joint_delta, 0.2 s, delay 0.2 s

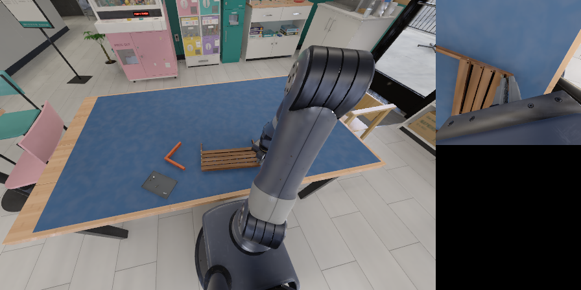R joints 28 29 116 0 34 29, 340 -151 42, 0 0 -100, -84 -54 0, 6. Torso joints 430. Base. Camera 13 138 687, 59 -12 -80, -20 -98 0

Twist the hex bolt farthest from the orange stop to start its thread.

R499503500500498501515 B500500500
